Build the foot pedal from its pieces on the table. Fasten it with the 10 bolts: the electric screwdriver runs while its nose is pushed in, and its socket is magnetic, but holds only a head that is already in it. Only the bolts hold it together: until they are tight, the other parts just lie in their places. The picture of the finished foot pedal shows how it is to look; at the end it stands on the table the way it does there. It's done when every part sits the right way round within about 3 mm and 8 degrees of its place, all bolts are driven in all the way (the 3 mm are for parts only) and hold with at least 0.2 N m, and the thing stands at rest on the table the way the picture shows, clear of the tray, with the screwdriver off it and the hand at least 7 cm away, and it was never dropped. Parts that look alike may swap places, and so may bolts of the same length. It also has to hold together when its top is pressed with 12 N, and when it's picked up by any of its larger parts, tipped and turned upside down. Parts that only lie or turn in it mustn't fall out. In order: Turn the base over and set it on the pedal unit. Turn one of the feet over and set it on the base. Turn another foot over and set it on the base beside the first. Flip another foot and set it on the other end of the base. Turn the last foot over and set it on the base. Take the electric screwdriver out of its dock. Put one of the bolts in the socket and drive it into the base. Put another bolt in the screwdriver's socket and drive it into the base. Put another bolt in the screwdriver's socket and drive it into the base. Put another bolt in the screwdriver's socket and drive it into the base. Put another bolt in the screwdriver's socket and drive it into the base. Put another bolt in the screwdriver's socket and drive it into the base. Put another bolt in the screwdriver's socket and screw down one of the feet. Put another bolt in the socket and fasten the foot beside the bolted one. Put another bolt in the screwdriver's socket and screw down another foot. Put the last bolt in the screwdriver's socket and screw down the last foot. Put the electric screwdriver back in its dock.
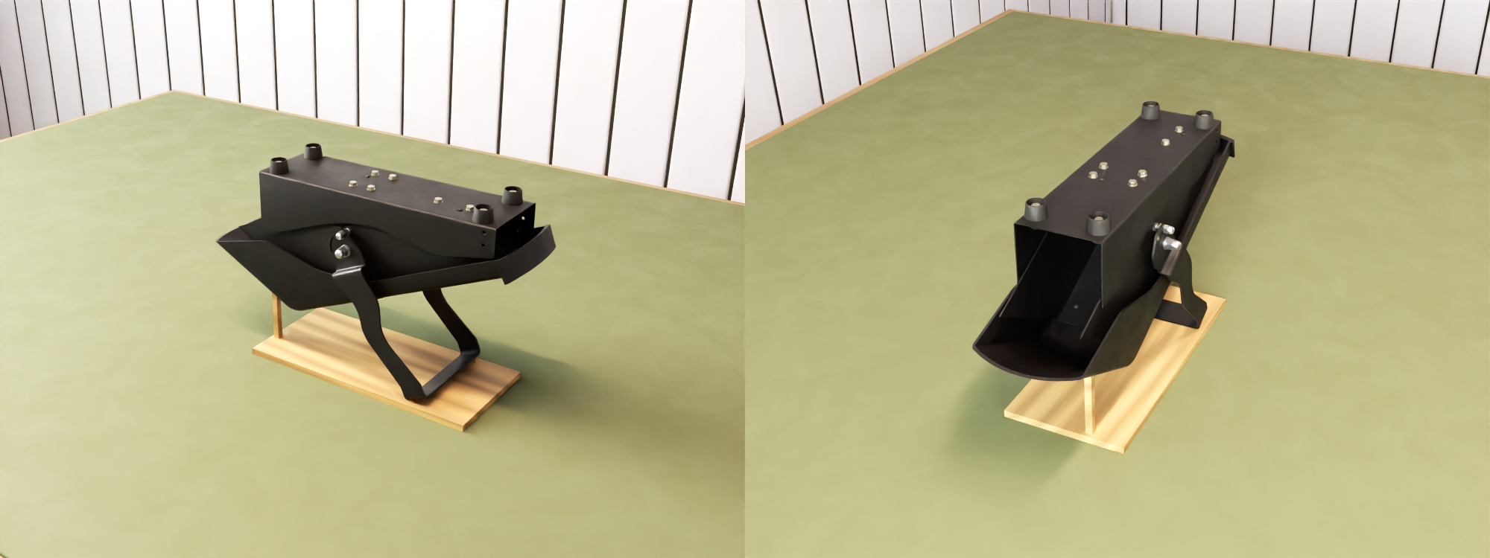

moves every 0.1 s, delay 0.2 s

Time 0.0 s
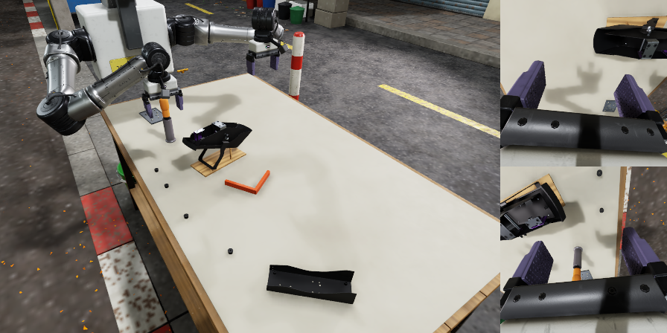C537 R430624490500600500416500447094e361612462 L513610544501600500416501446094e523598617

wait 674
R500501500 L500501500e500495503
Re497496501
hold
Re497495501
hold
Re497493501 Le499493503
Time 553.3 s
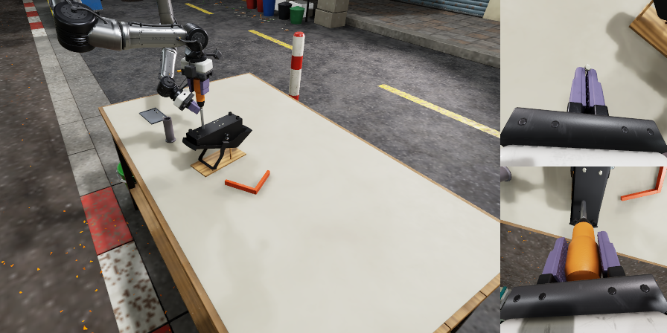C537 R457615510500600501589501454037e383554478 L442674586580557481478500403002e401607666

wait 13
R500500500
R499499500
R500497500
R500494500
R501488501
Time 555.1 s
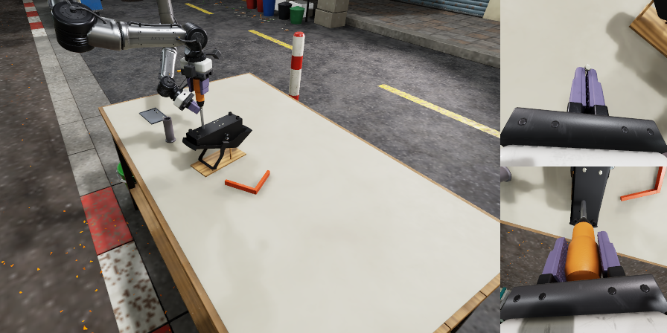C537 R457615510500600501589500454037e383554477 L442674586580557481478500403002e401607666

R500483503
R498484511500499500500
R496488521
R495492533500499500500
R494496542500499500500
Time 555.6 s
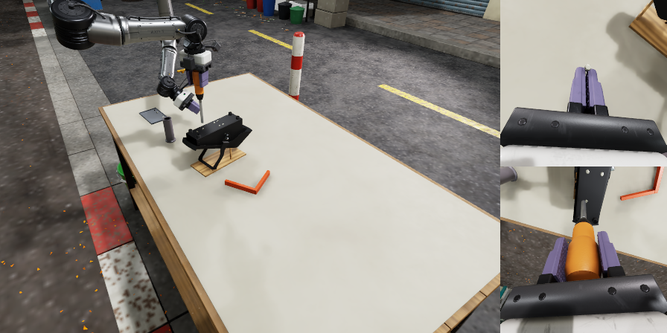C537 R456608515500600501589500455037e384553477 L442674586580557481478500403002e401607666

R494500549500498500500
R494503551
R494506549500498500500
R494509546
R493513545501498500500e516513523
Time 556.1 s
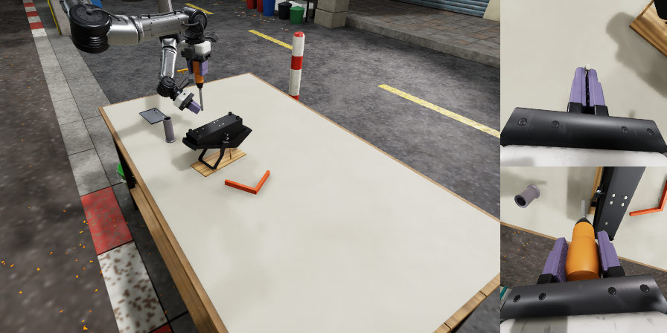C537 R453608537500600500590500456037e390557483 L442674586580557481478500403002e401607666

R492516544
R493517543500499500500
R493518543500499500500
R494518543500498500500
R493518540
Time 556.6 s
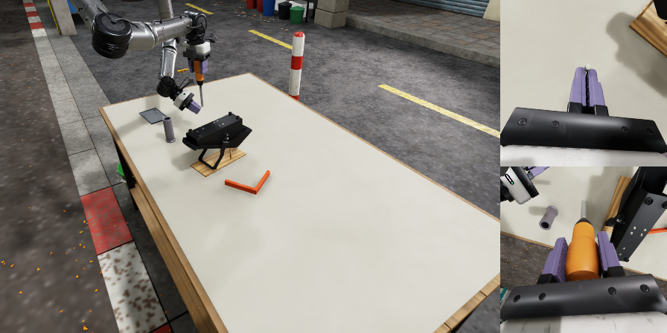C537 R450617561500600500591500459037e398565496 L442674586580557481478500403002e401607666

R495512529
R497506516501499500500
R500501505
R500499501500500500500
hold
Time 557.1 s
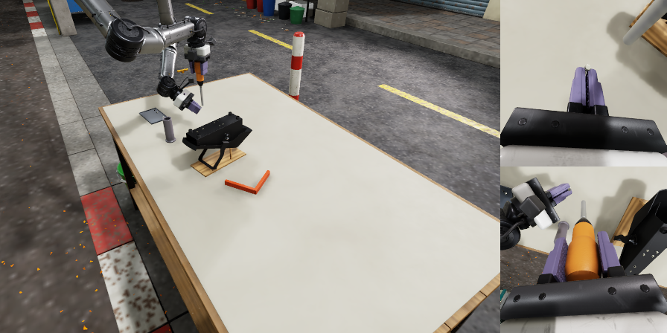C537 R448623577500600501592500461037e402572508 L442674586580557481478500403002e401607666

hold
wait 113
R501499500500499500500 L500500499
R501499500500496500500 L501500497500499501500
R500500500500494500500 L503500494501499502500
R500500500500494500500 L505500490501500504500
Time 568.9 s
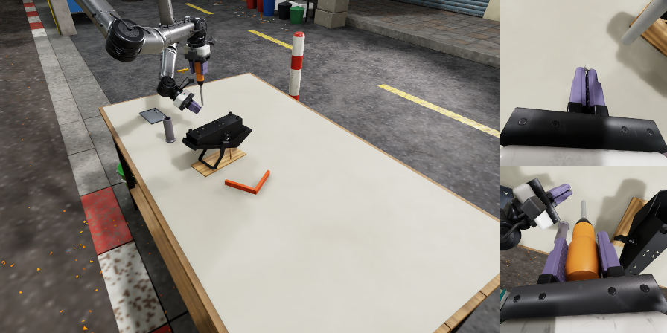C537 R448623577500600501592500461037e403572508 L442674586580557481478500403002e401607666

R500499500500495500500 L506501486501500505500
L506502484501500506500
R500499500 L505502485501500506500
L504501491501500504500
L502500496
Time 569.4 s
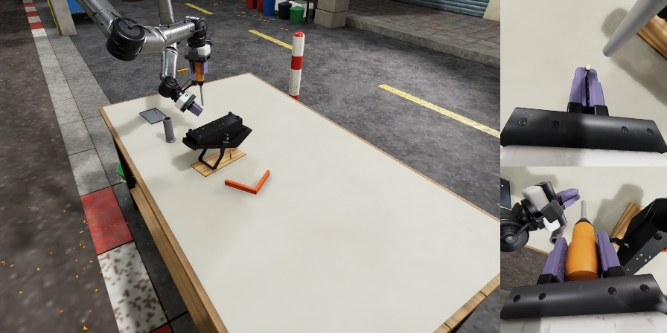C537 R448623577500600501595500470037e403571508 L444675580576563483478500402002e402607660

hold
L500500500
hold
hold
hold
hold
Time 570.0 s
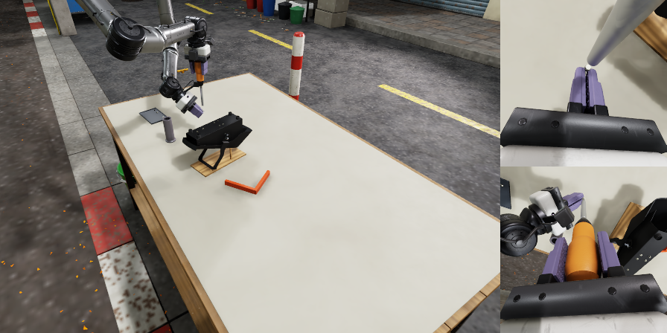C537 R448623577500600501595500470037e403571508 L445675578574565484478500402002e403607658

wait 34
L501498500500501500500
L501495500500502500500e506499506
L500492500500504500500
L500490500500504500500
L500490500500504500500
L501492500
L501494500
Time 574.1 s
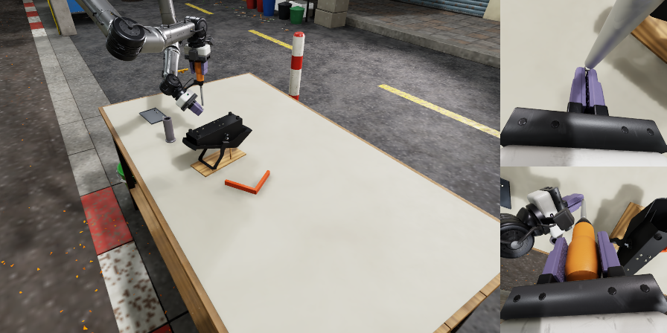C537 R448623577500600501595500470037e403571508 L445671578573565480473500404002e405607662

L500496500500499500500
L500498500500496500500
L500499499500494500500
L500499499500494500500
L500499499500494500500
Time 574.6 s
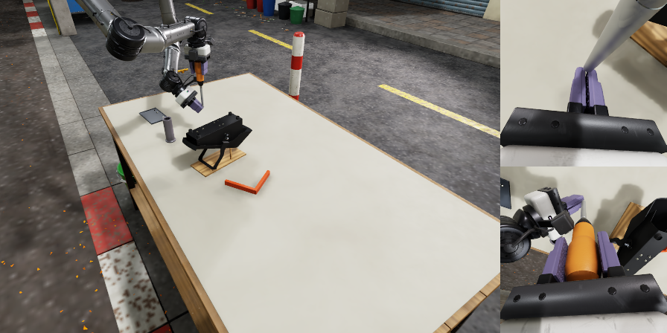C537 R448623577500600501595500470037e403571508 L446669578573565481474500403002e405607662

L500499500500495500500
L500499500500496500500
L500500500500499500500
L500499500500503500500
L500499500500504500500
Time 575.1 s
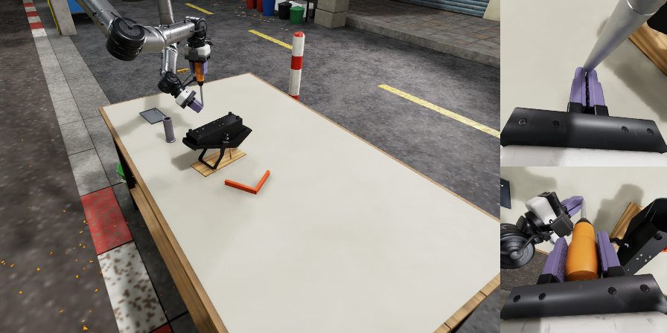C537 R448623577500600501595500470037e403571508 L445668577575566488484500401002e402607659

L500499500500503500500
L500500499500502500500
hold
hold
hold
